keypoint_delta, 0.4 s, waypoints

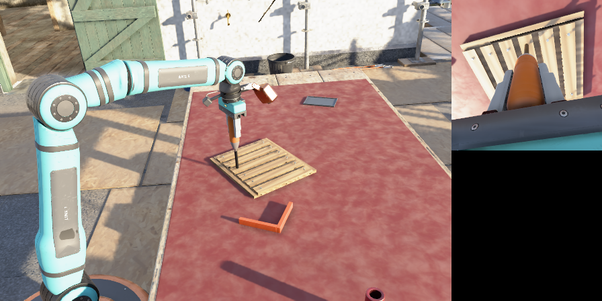R -24 662 1294, 1 100 -1, -49 1 87, 34. Base. Camera 832, -4 49 87, 100 8 0

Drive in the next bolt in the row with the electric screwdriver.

R499505500497501509507501492 B500500500
